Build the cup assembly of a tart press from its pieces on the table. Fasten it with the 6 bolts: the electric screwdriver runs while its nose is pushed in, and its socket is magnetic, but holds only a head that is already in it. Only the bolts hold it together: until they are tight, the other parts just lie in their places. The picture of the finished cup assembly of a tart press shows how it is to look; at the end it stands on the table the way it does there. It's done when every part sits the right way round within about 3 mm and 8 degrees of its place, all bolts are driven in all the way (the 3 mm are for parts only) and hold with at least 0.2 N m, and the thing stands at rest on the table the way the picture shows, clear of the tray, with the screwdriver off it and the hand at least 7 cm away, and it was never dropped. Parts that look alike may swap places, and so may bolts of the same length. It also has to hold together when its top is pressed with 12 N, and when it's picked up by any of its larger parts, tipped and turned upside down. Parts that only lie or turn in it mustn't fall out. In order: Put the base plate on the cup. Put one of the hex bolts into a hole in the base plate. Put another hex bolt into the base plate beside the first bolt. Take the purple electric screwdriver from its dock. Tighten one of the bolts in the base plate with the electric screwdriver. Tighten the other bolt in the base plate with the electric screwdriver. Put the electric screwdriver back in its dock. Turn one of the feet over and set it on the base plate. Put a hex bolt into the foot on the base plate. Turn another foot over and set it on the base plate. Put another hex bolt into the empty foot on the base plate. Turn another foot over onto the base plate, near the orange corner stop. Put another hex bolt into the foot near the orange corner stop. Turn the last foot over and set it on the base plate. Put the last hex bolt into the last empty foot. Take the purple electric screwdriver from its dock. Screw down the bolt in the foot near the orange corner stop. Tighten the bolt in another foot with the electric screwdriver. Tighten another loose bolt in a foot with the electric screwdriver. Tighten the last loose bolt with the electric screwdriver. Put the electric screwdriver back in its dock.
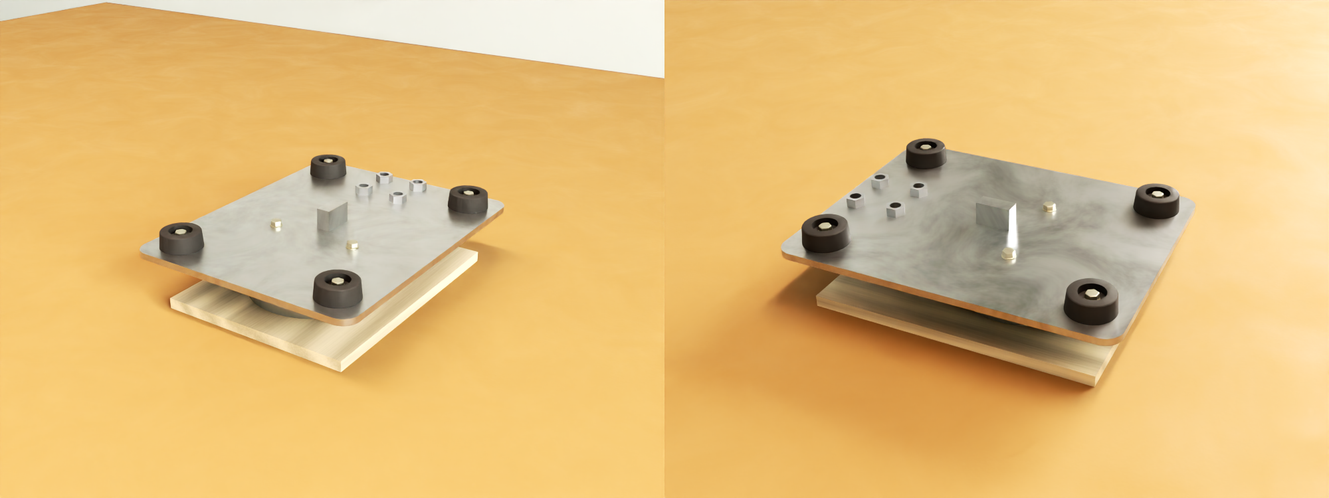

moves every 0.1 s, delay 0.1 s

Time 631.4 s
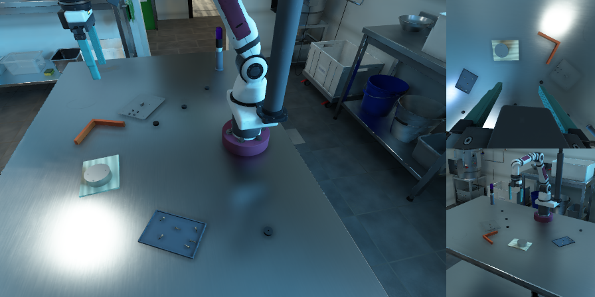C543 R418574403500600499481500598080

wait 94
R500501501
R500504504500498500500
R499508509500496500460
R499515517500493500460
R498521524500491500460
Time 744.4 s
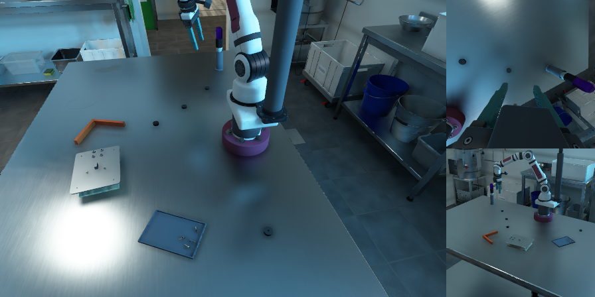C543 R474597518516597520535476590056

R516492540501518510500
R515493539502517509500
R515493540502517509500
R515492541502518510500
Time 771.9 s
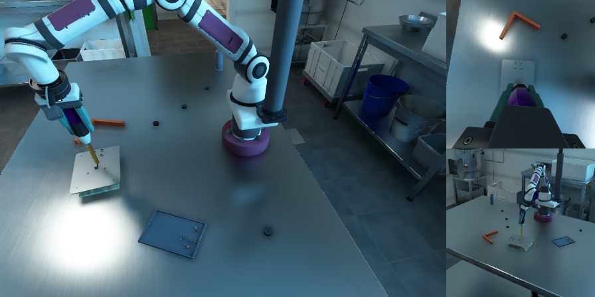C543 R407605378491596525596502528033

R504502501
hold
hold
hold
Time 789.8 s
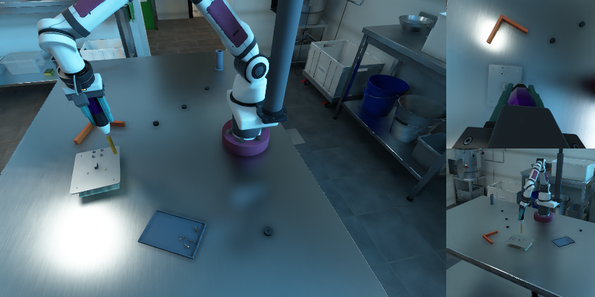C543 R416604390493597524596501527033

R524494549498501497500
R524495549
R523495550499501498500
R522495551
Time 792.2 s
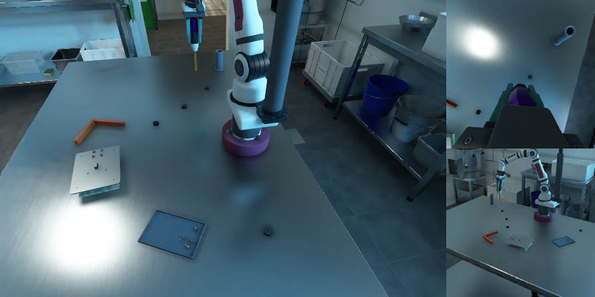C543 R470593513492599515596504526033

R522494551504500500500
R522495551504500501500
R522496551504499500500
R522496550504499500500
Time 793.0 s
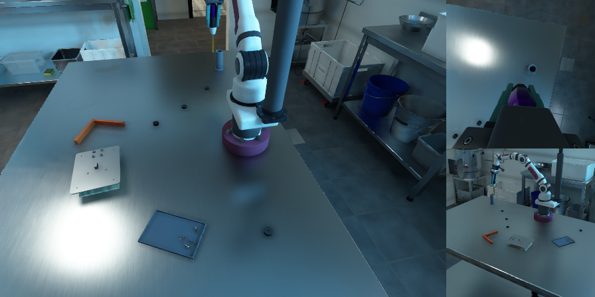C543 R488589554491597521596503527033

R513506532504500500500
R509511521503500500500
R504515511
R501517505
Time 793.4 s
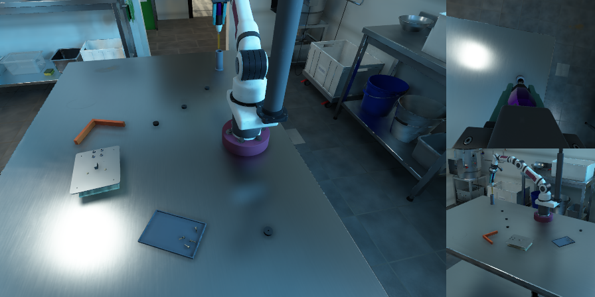C543 R493592568491596525596501528033

R499518501
R499520499
R500523498
R500525499
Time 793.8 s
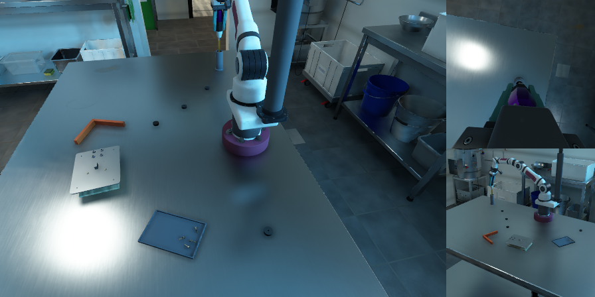C543 R493600569492596526596501528033

R500526500
R500526500
R500523500
R500518500
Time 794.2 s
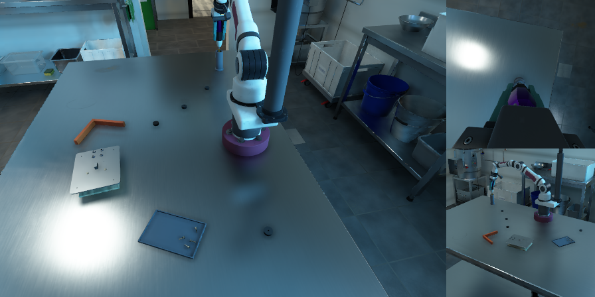C543 R493611569492596526596501528033

R500512500
R501508499
R501504499
R501501500
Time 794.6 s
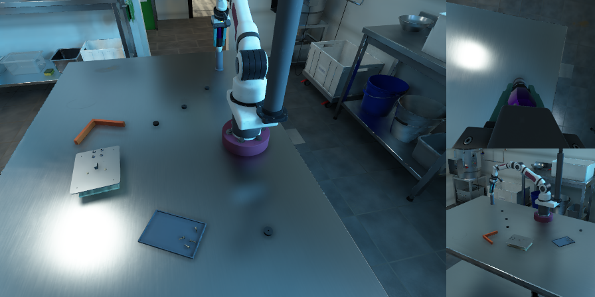C543 R493618569492596526596501528033

hold
R501500500
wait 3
R501501500500500500517
hold
hold
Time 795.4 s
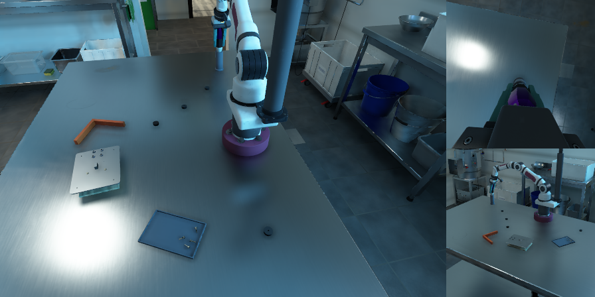C543 R493618569491596526596502528033

R501501500500500499500
hold
R500500500
R500497500
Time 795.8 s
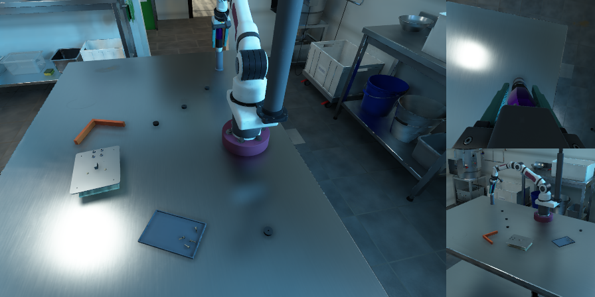C543 R494618569492596526596501528050

R500493500
R500485500
R500475500
R501467501
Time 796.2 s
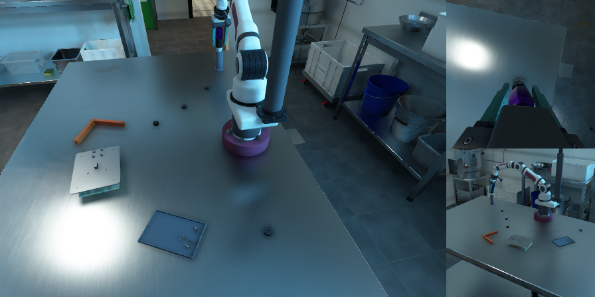C543 R494615569492596526596501528050

R501463501
R500462501
R499464501
R499471500
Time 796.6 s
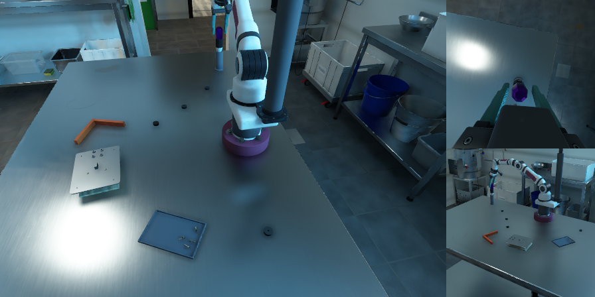C543 R494600569492596526596501528050

R500480500
R500488500
hold
hold
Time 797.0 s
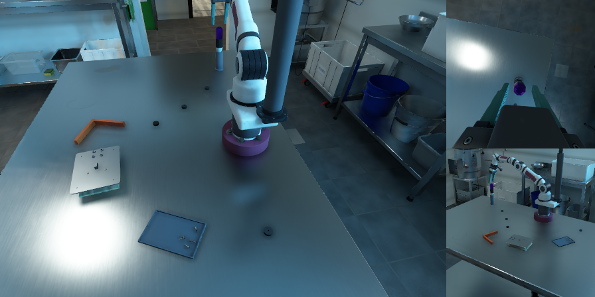C543 R494591569492596526596501528050

hold
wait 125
R499498498500499500500
R498495495500497501486
R497491490501493501500
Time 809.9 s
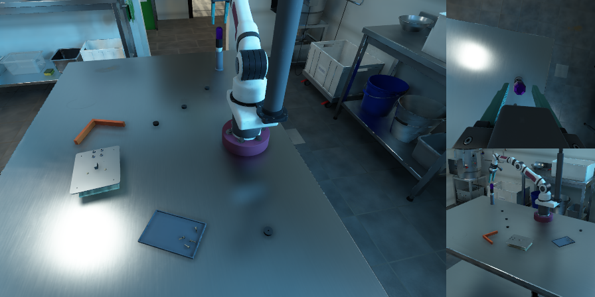C543 R494590569492596526596501528050

R496487484501489501500
R494486477501485502500
R493489473501483503500
R492495471502481503500
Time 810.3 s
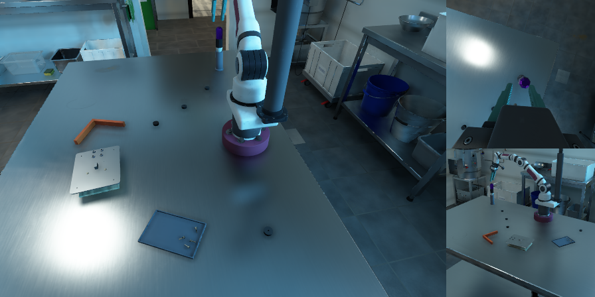C543 R492586563486596526591502542036

R491501470502481503500
R491508469501481503500
R491514470501480502500
R492519471501480502500
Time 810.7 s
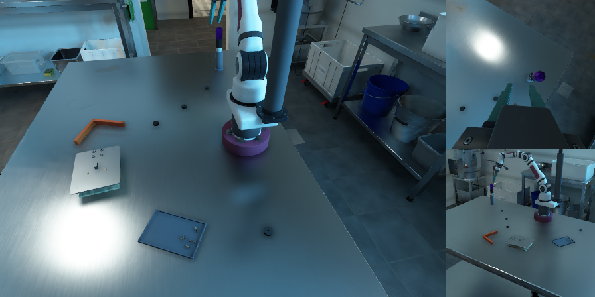C543 R488586551475594524576504565036

R492523471501480503500
R493528471501481503500
R494533470501481503500
R494537470501481503500
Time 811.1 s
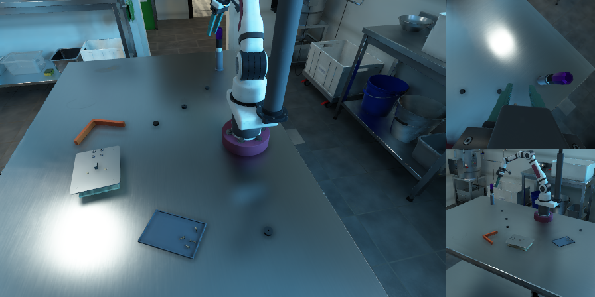C543 R485596539465592518555504584036

R493541470501481502500
R494545471501482502500
R495547473501483502500
R496548476502484502500
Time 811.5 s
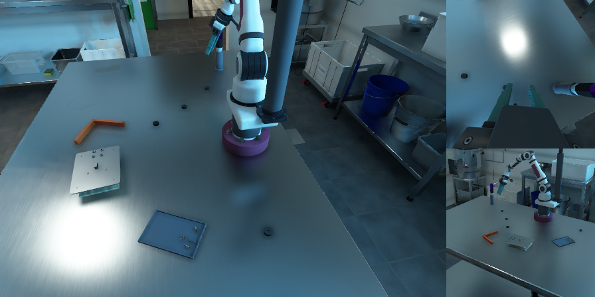C543 R482612526458590510530504595036

R496548478502485502500
R496545481501487502500
R497540484501489502500
R498531487501492501500
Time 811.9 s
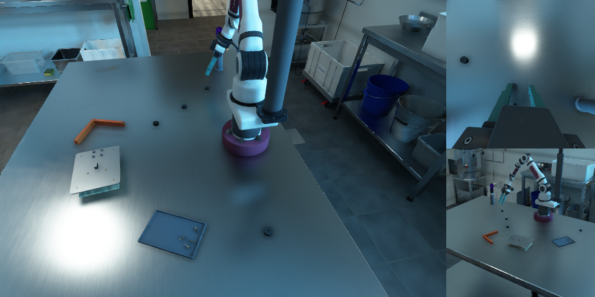C543 R480632517454589502509502600036

R499521491501495500500
R499512495
R500505498
hold
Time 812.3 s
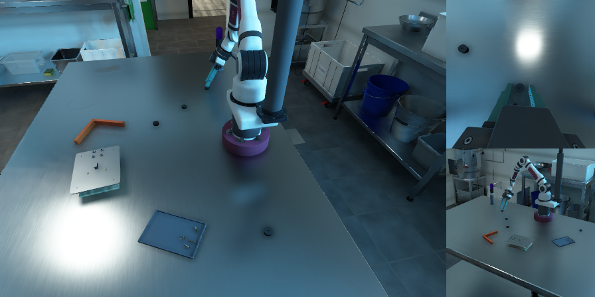C543 R479642513453588499501501600036

hold
hold
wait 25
R499503500
R499506500
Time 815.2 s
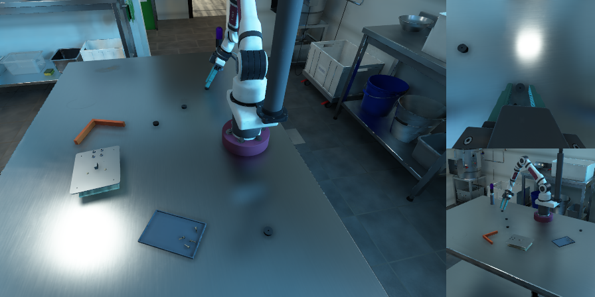C543 R479642513453588499501501600036

R499509500
R499511500
R499510500
R499507500
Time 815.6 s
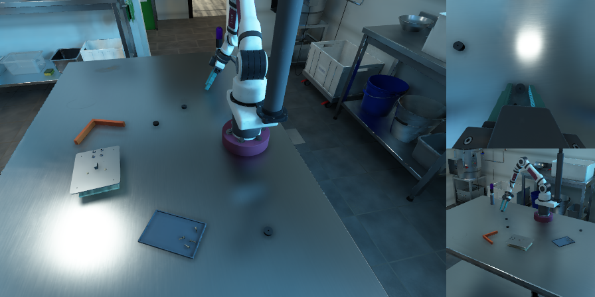C543 R479646513453588499501501600036

R500504499
R500502500
R500502500500500500482
hold
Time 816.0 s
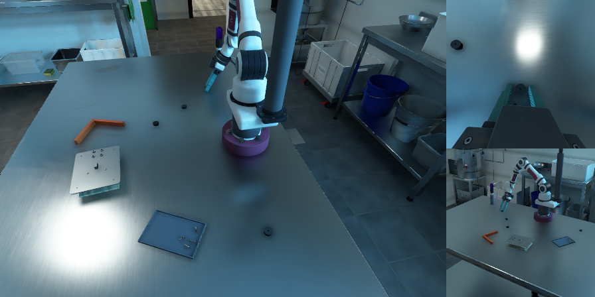C543 R479647513453588499501501600036

hold
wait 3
R499502500500500500493
hold
hold
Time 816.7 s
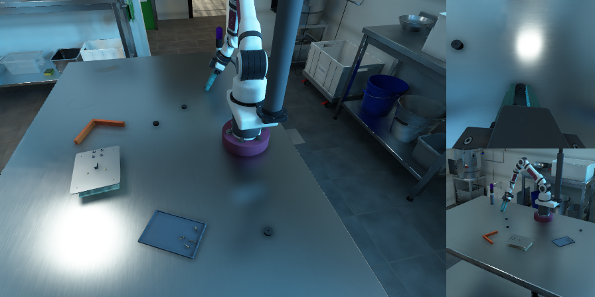C543 R479647513453588499501502600022

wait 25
R499500500
R498498500
R495494497500497499500
R493491493499495497500
R489491489498491494500
R485493485497488492500
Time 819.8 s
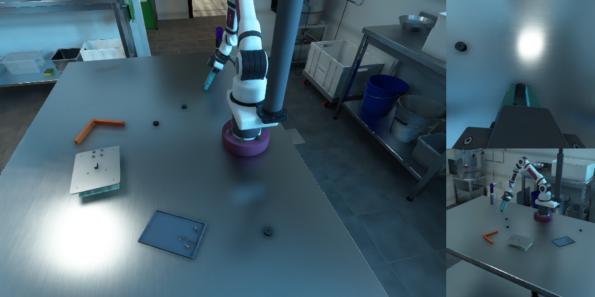C543 R477645512455589497497502600022

R483495483498486489500
R482496483498485488500
R482496483499485488500
R482497483499485487500
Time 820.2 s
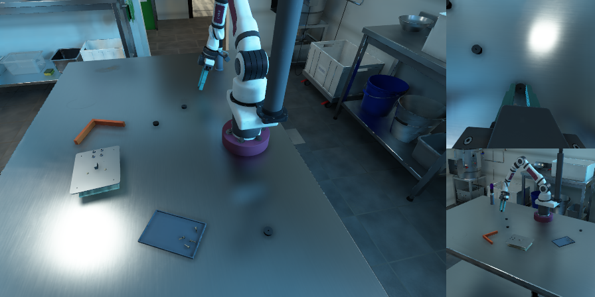C543 R471643505470595487479506598022

R482498483500486487500
R483499484501486486500
R483499485502486486500
R483499485503486486500
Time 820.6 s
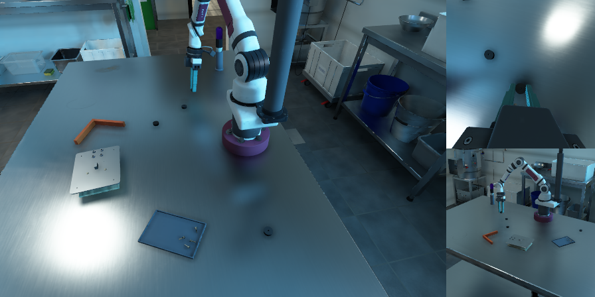C543 R463642498492598484461512591022

R484499486504487487500
R484499487505487487500
R484499487507487487500
R483499488508488488500
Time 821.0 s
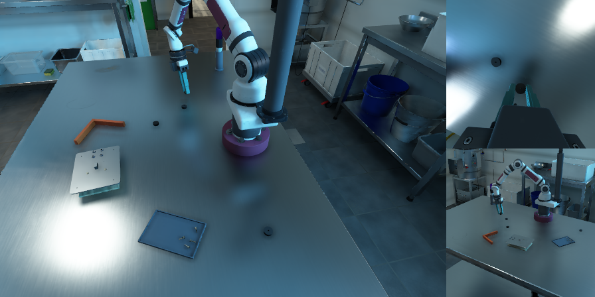C543 R457642492515598491447516583022

R483500489509488488500
R483501488509488488500
R482501489510487489500
R482501489511487490500
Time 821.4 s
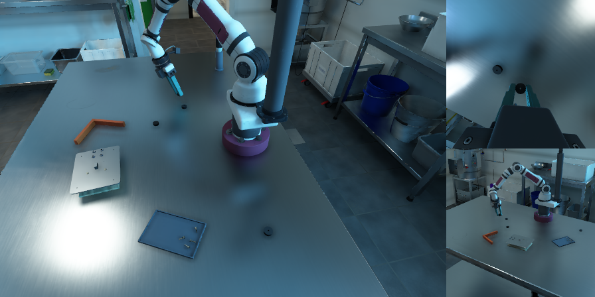C543 R450642487533594508436516575022

R482501489512488491500
R482500489513488492500
R482501490513488493500
R481501490514487493500
